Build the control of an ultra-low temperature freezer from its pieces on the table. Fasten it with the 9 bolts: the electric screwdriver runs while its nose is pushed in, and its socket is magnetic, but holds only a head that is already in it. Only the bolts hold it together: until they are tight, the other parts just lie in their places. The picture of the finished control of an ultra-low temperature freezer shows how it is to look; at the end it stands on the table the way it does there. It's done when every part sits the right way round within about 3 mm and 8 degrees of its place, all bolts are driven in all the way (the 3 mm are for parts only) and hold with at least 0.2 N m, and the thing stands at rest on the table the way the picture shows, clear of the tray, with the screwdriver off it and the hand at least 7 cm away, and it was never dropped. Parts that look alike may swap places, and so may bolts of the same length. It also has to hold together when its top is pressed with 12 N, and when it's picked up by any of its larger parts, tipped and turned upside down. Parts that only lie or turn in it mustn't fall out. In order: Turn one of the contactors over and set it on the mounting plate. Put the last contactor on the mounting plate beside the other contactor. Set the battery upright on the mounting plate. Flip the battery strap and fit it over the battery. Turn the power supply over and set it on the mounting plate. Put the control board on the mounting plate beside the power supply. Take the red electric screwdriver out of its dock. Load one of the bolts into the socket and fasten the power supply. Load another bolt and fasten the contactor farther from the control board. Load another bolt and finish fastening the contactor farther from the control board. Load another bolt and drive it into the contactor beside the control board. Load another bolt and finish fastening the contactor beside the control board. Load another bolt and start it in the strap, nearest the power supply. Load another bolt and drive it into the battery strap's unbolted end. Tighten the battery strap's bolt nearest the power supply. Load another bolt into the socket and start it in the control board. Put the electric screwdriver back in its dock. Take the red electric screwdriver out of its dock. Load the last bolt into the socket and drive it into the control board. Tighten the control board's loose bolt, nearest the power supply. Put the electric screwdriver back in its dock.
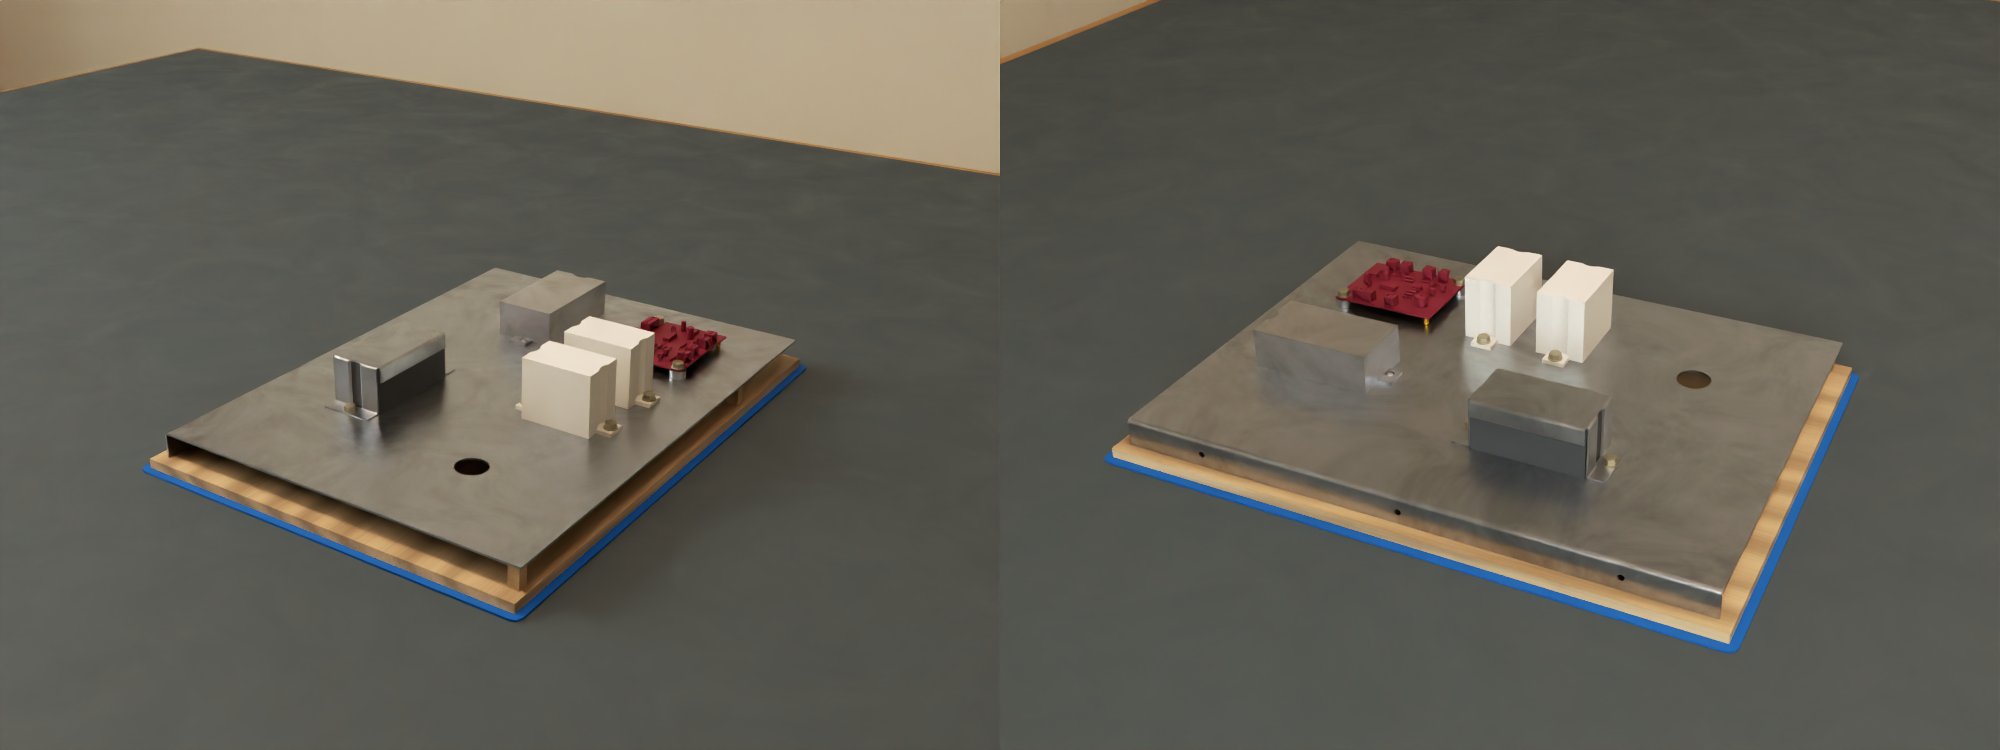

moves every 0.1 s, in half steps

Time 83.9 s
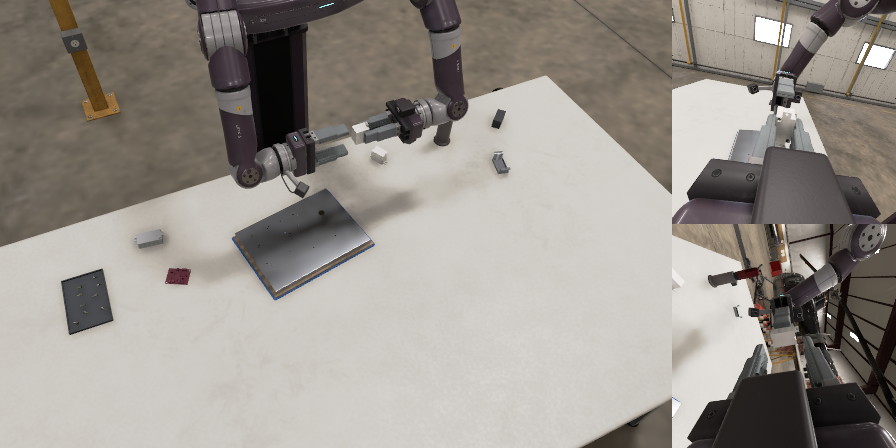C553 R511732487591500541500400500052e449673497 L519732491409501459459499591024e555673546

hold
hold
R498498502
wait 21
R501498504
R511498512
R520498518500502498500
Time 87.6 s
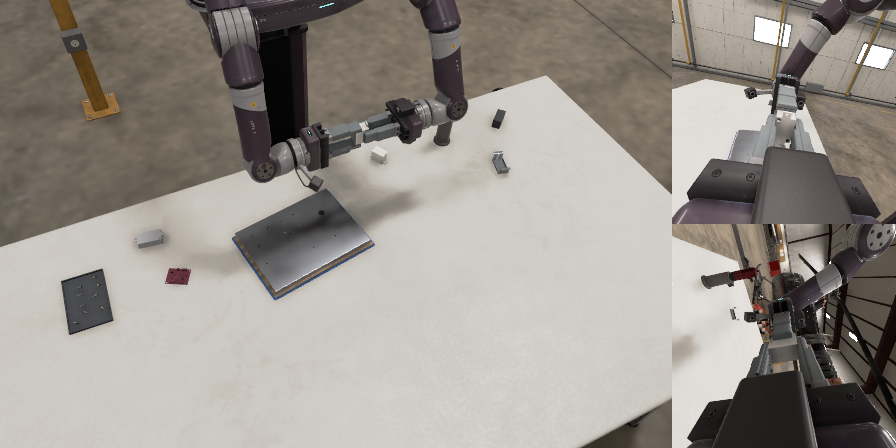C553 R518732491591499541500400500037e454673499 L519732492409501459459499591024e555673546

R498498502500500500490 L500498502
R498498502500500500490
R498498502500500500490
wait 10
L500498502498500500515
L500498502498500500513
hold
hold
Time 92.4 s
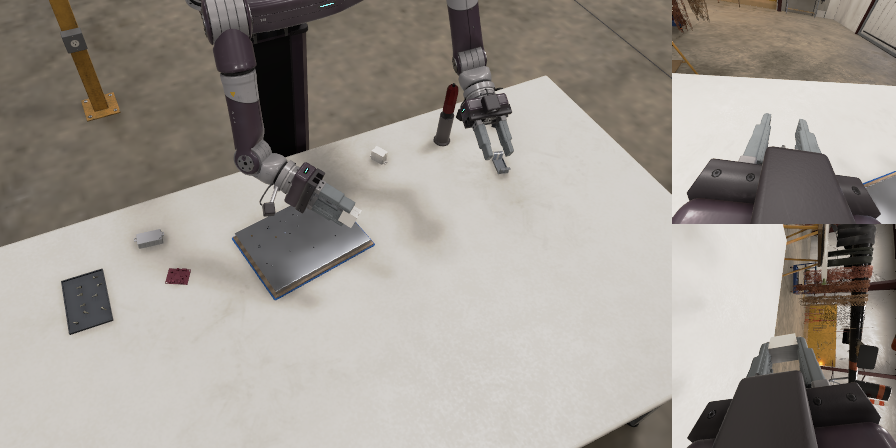C553 R511741437583529453530405495037e452665499 L596730473527540413404502471037e559648554

R437510426511558506500 L547526586528442525500
R427514438517558504500 L509536598539456528500
R421516448520558506500 L471538602547476529500
R417526465526558507500 L444536602551492528500
R414534482532558507500 L429532599551504526500
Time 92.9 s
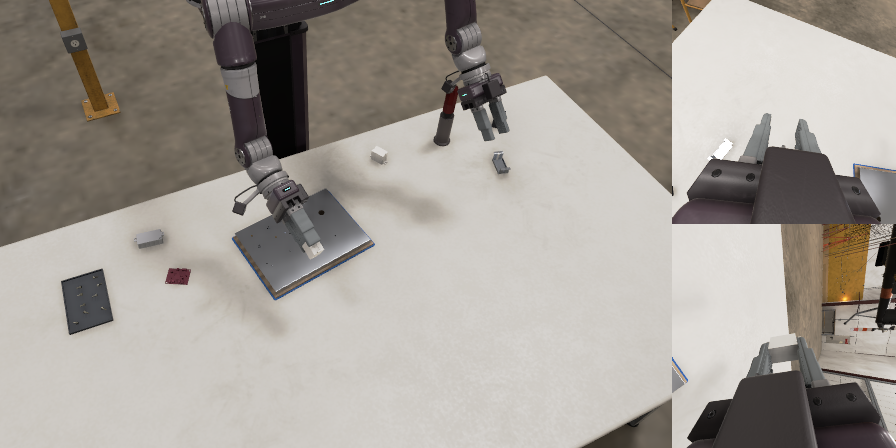C553 R491746422549543424524410464037e452661500 L597739498537575445418499443037e555635558

R419550515542548513500 L425524596548510524500
R431562552552536522500 L425516596546512525500
R451562584557516529500 L425510598544512523500
R469554603560496532500 L425504596542512524500
R471542613558486532500 L424498594538512525500
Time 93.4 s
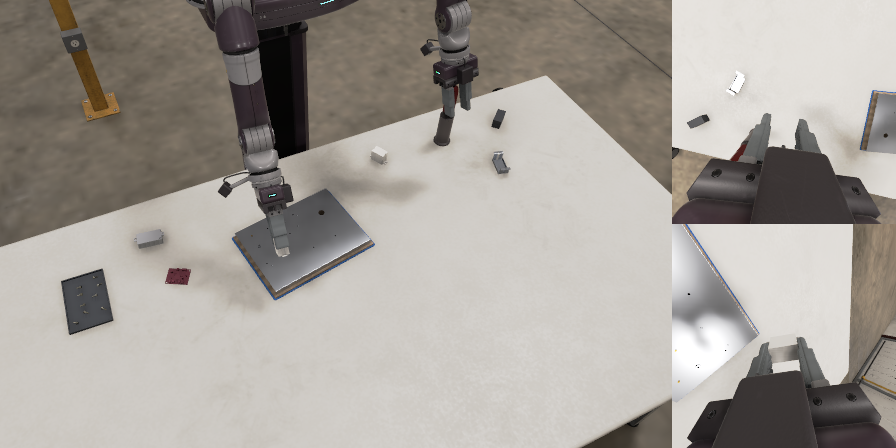C553 R475761436519581444527441424037e454654501 L578742524516596478412504452037e551625563

R470530617557484529500 L427494589536512525500
R471516619556484525500 L442492574529510520500
R471508619554482523500 L458492554522508516500
R484516604545482519500 L477494534512504510500
R501536582536482515500
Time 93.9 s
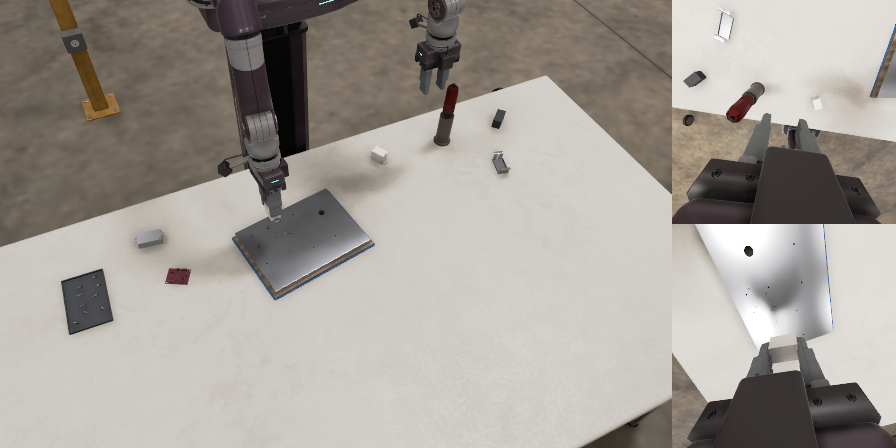C553 R469767466504599490548490413037e456648503 L566741541501600499408500460037e549620565

R517554552523486509500 L497500505
R529566522509488502500 L498500500
R524564507
R513552503498496498500
R503542503e509540492
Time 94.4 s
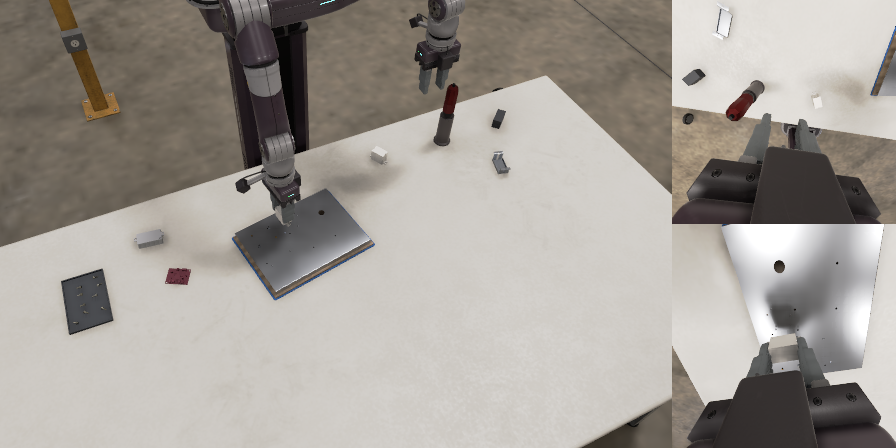C553 R474783473500600501556501417037e461663502 L565741541500600500408500460037e549620565

R498536502
R498524502
R500508500500500500500
R500498500
hold
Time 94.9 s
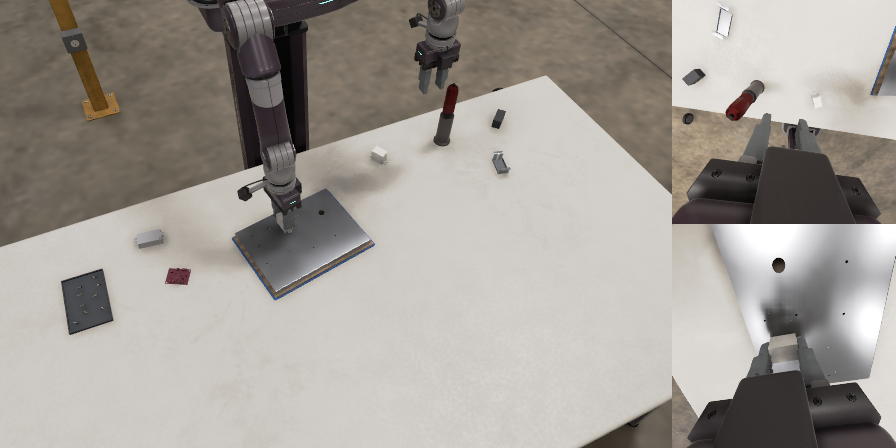C553 R474789473500600501556500417037e462668501 L565741541500600500408500460037e549620565

hold
hold
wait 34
R500502500
R500506500500500498500
R500506500
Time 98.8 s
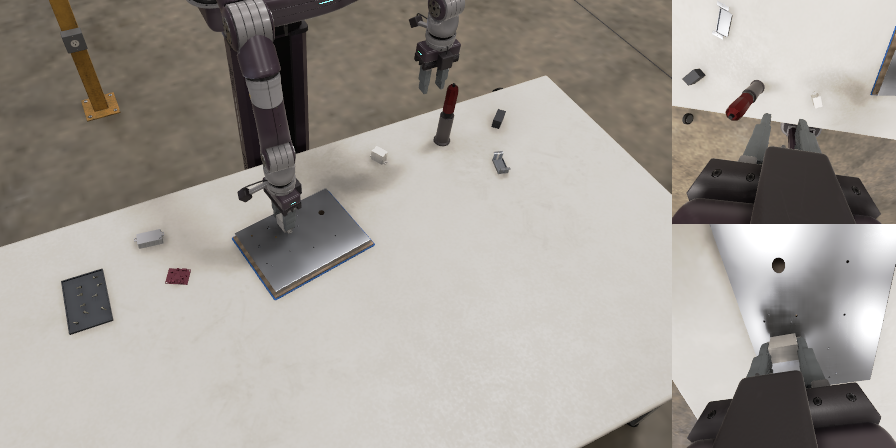C553 R474790473501600501556500417037e462669501 L565741541500600500408500460037e549620565

R500504500
R500504500
hold
R500502502
hold
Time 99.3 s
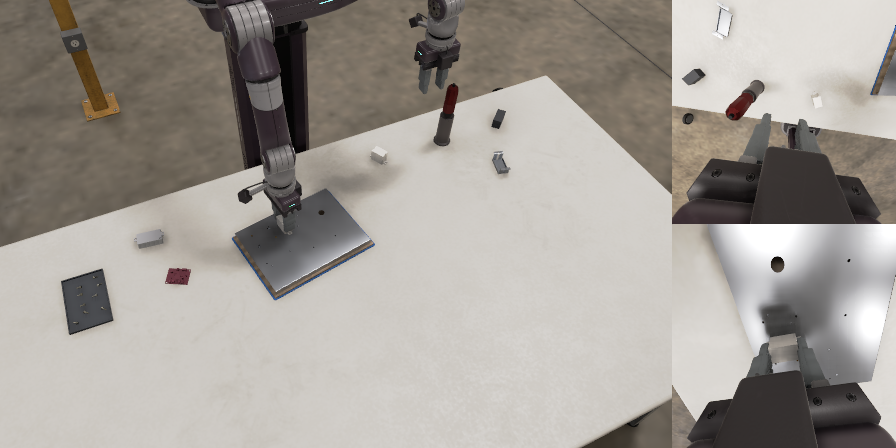C553 R474790472501600500556500417037e462671501 L565741542500600500408500460037e549620565

hold
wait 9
R500502502500500500514
R500502502500500500511
hold
hold
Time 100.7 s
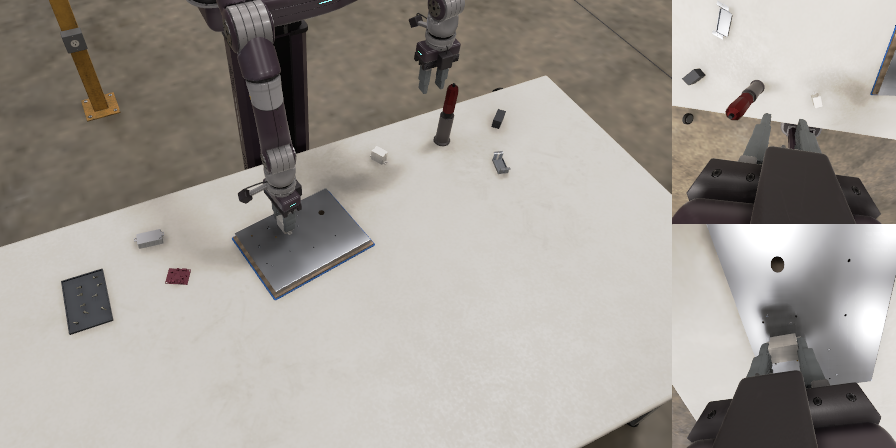C553 R474790472500600500556500417037e462671501 L565741542500600500408500460037e549620565

hold
hold
R498498502
R497486503
R497474503
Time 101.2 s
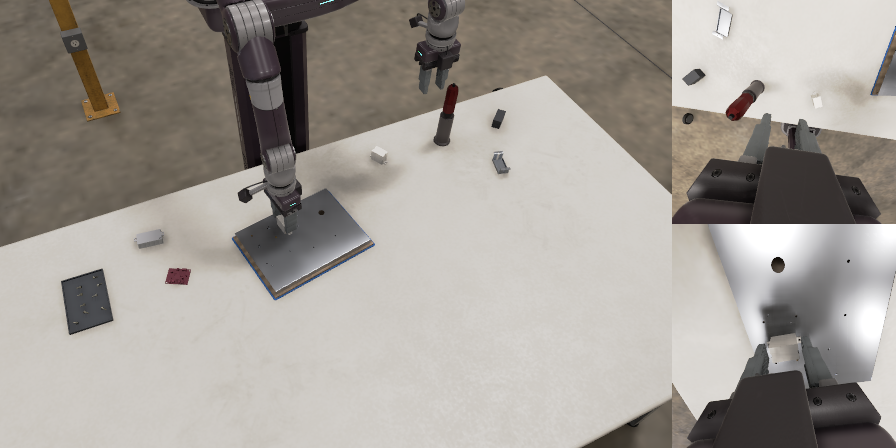C553 R474789472501600500556500417048e462670501 L565741541500600500408500460037e549620565

R500468502
R500470502
R500480500
R498492502
hold
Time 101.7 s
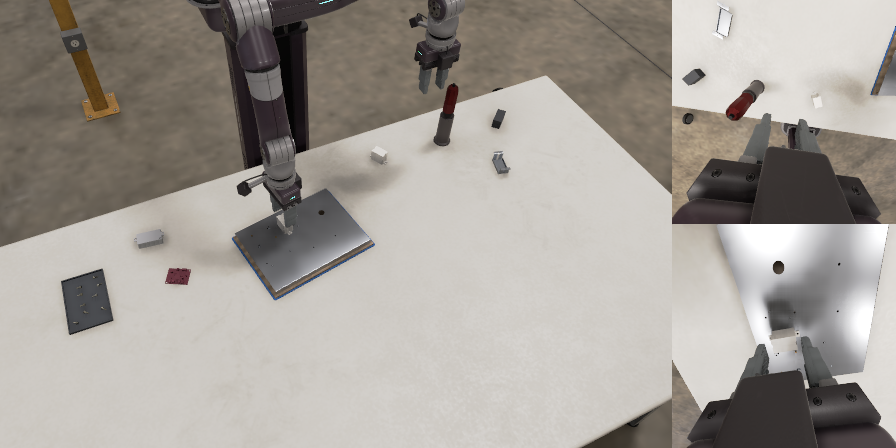C553 R474784473501600500556500417048e462664501 L565741541500600500408500460037e549620565

hold
hold
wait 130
R498488500 L498488502
R498468500 L498468502
R511454514 L512460516500494500503
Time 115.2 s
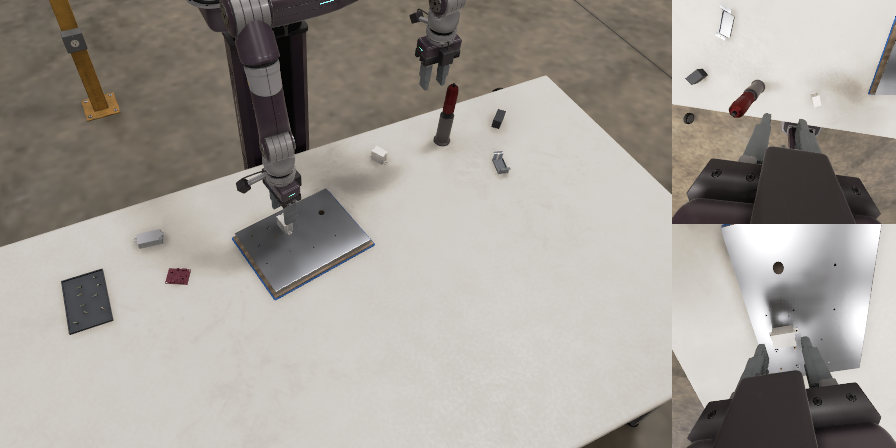C553 R475780473501600500556500417048e461662501 L566737542500600500409500459037e548617567

R533454538500496500500 L531468540500484500500
R553466558500492500505 L550488561500474500506
R567486572500490500500 L563512574500468500500
R572500578500488500500 L568526577502466500505
R573504580500488500500 L565526574502464500500
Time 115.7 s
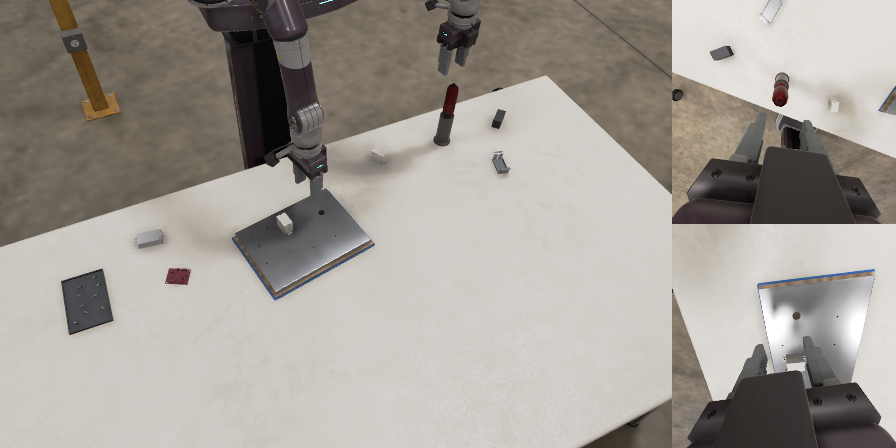C553 R491775489500600499563499422053e473653510 L581738558500600500423500437050e557616576

R571504581502488500500 L555522564502470500500
R570504579502488500500 L539516549502478498500
R570504579502488498500 L523510532502486498500
R572504578502488498500
R573504580502488500505 L501498504500500498505
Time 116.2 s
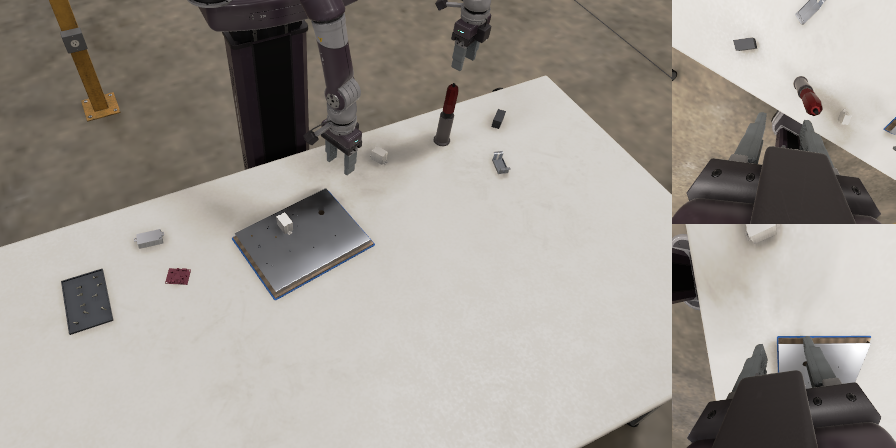C553 R511776510500600500571500429053e489654524 L589741567500600500433500426050e565620582

R573504580500488500500 L498498500
R573504582500488498500
R573502582502488498500 L496498501500500500497
R570504577502490500500
R564508570502490500500
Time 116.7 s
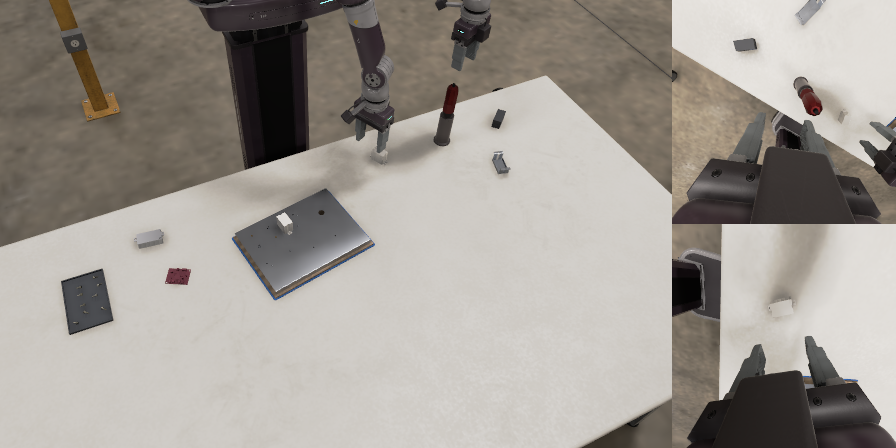C553 R531778531499600500578501437058e501658542 L589741567500600500433500426052e565620582

R548520553502492498500
R527532531
R511540514500498498500
R503542503
R498530500
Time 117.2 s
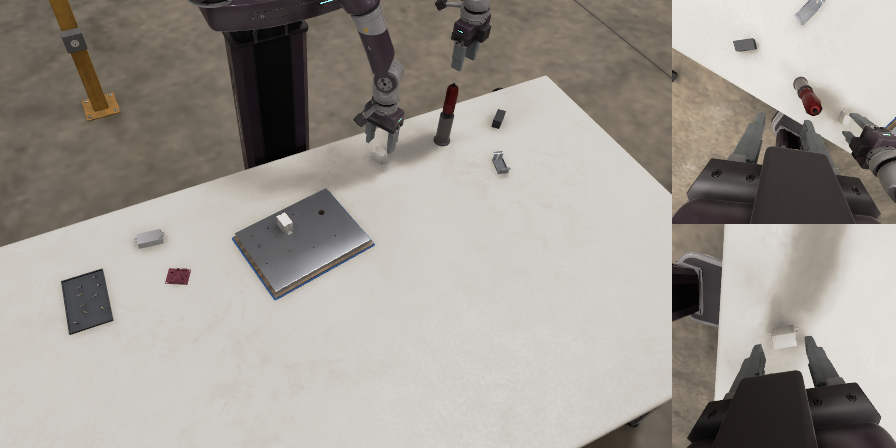C553 R537787536499600500580500440058e504668547 L589741567500600500433500426052e565620582

R498512500
hold
hold
hold
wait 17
R496506501
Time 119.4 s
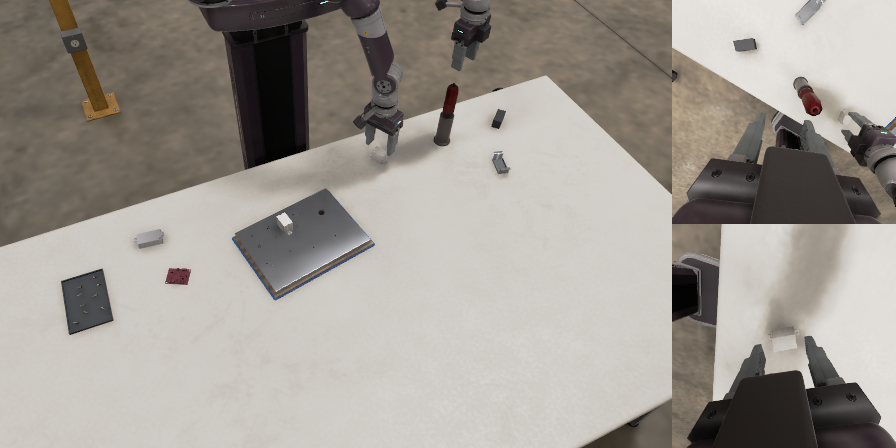C553 R537788536500600500580500440058e504670547 L589741567500600500433500426052e565620582

R498520500
R498528500
R498530500
R498522500
R498510500
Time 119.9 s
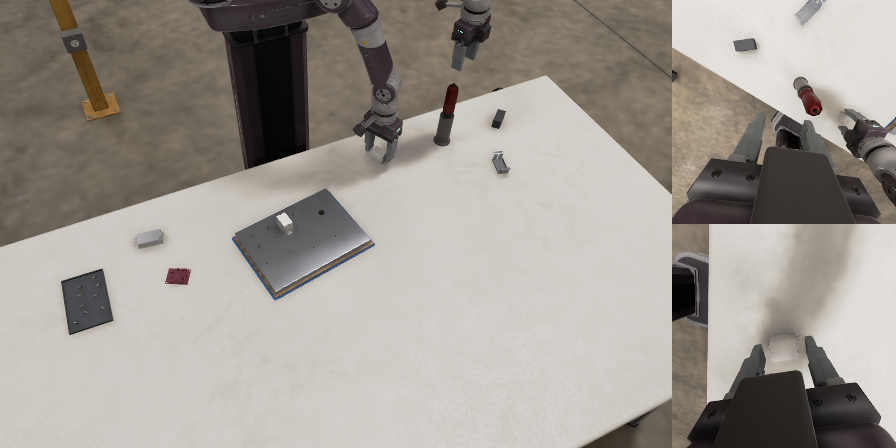C553 R537795536500600500580500440058e504677547 L589741567500600500433500426052e565620582

hold
hold
R496498501500500500460
R498498500500500500460
R498498500500500500460
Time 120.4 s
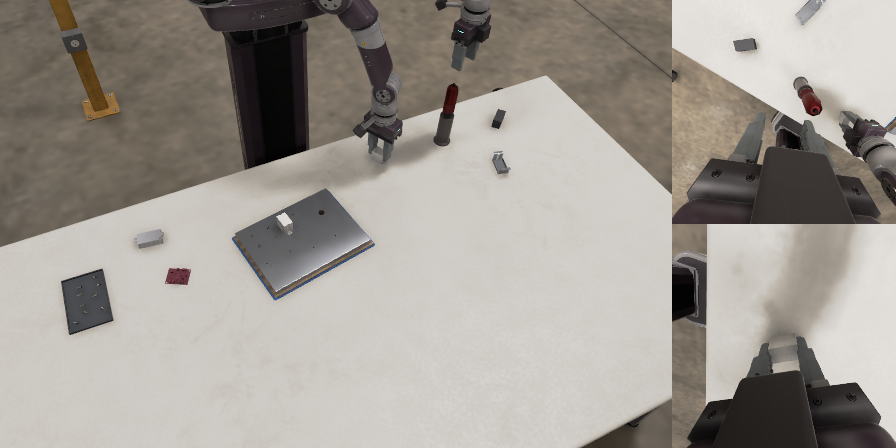C553 R537795536500600500580500440037e504677547 L589741567500600500433500426052e565620582

R498498502500500500490
R498498502500500500490
R498498500500500500490
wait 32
R496492501 L498492500
R498472502 L498476500
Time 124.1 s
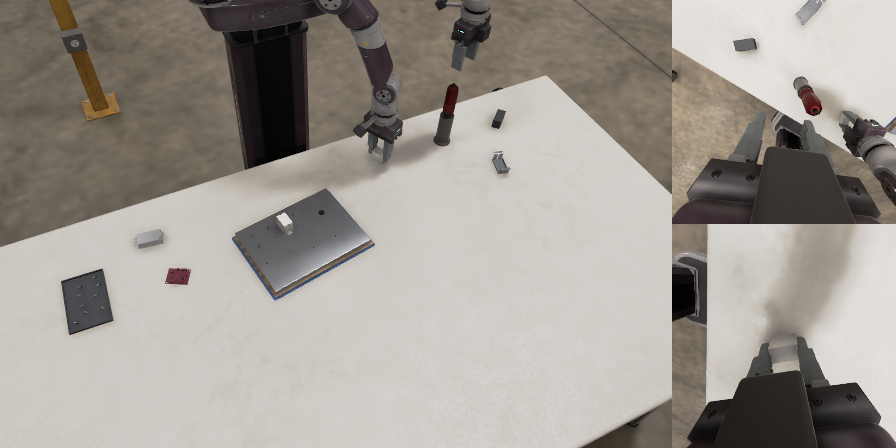C553 R537795536500600500580500440037e504677547 L589741567500600500433500426052e565619582

R493454495500502500500 L503468503500498500503
R474444475500504500500 L522486507500494500500
R455448452500508500500 L541514512500490500505
R439468434500510502500 L556548512502488500500
R428486423500512502500 L562570513502486500504
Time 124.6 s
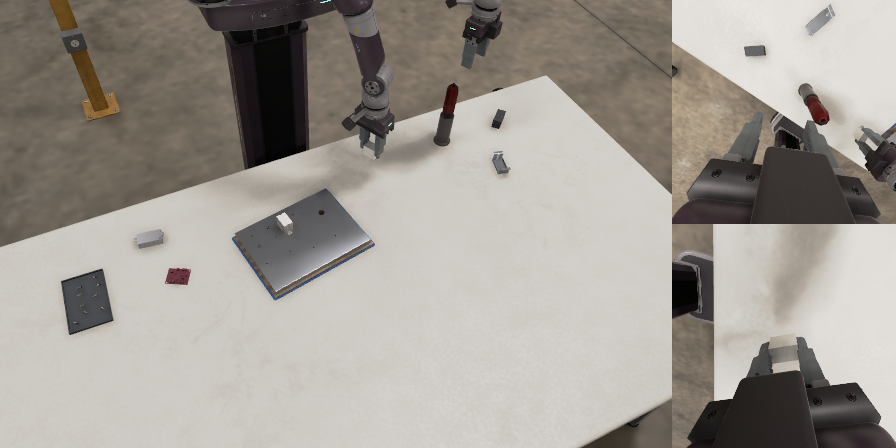C553 R528783527500600500576500436037e500663540 L597742569500600500437500422059e569623584

R423494418500514502500 L561580516500486498500
R423492418500514502500 L559580518500486498503
R421492419498512500500 L559578518500486498500
R421492419498512500500 L561578517500486498504
R423492418498514502500 L561580517499486496500
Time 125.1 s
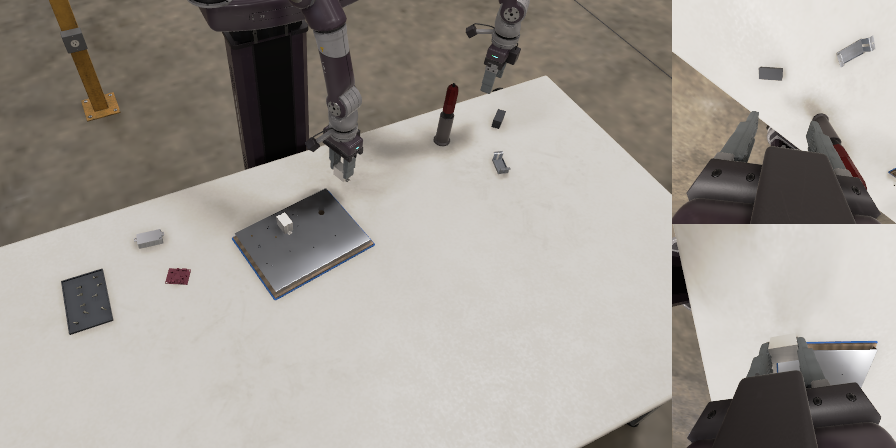C553 R508781506500600500568500427037e488659522 L615764573499600500448500414070e584645585

R423494420498514502500 L559578516499488496500
R423494418498512500500 L548570512500490498500
R425494416498512500500 L533560509500492498500
R427494420500512502500 L518552506499494496500
R436500432500512502500 L507546505499498496505
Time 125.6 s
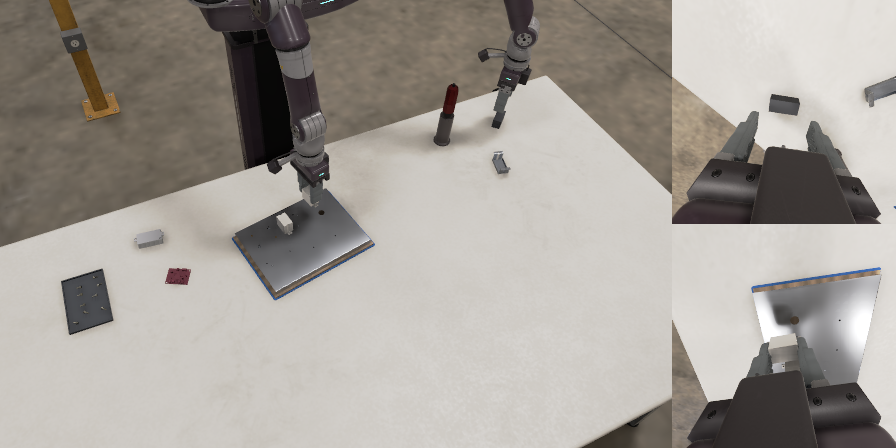C553 R488780484500600501559501419037e472659508 L626782575499600500456500410070e590667588

R455518454498508500500 L501540504
R475534477 L498532502
R490540492 L498518502500500498497
R496534499
R498518500
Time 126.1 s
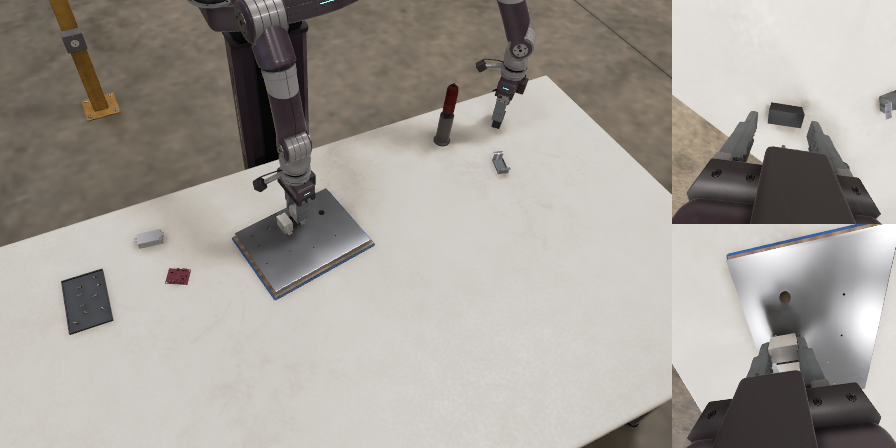C553 R482788478499600500556501417037e468668504 L627790576500600500456500410072e590674588

hold
hold
R496498501
hold
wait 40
R498502500
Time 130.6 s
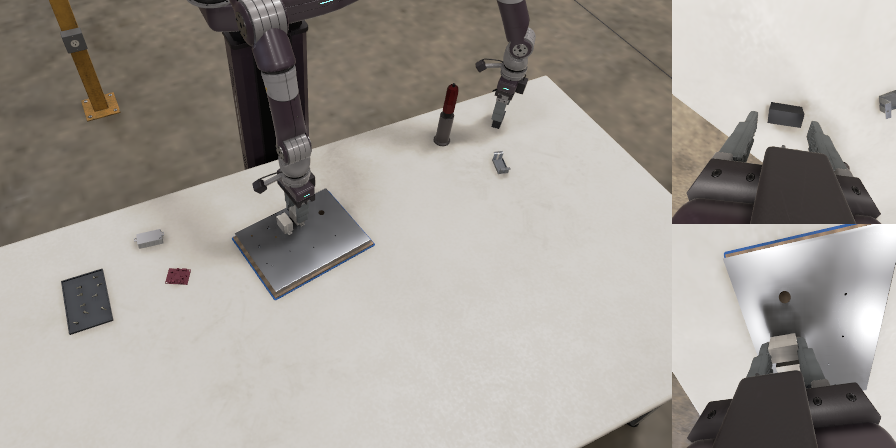C553 R482789478499600500556500417037e468668504 L627790576500600500456500410072e590674588

R500506500500502500500
R500506498
R498504500
R498502500
R498502500
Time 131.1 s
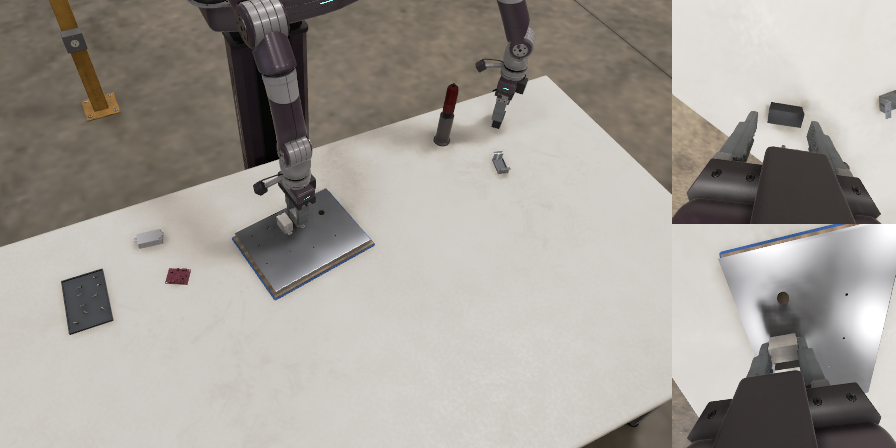C553 R482790478499600500555500417037e468670504 L627790576500600500456500410072e590674588

R498502500
hold
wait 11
R498502502500500500514
R498502502500500500511
hold
